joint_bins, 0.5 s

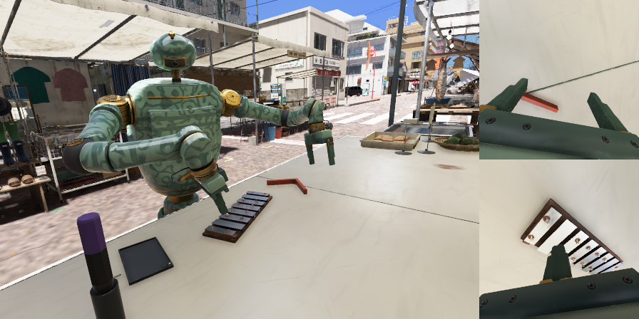R joints 82 28 -73 90 111 -95 2, 548 -68 67, -1 34 -94, -99 9 5, 0. L joints 49 67 -29 109 107 -114 -35, 504 412 103, 21 0 -98, 96 -18 20, 105. Torso joints 224. Base. Camera 1112 -370 374, -81 53 -25, 56 83 -5

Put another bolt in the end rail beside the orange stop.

137 148 121 105 131 107 126 0 128 128 128 128 128 128 128 242 128 128 128 128
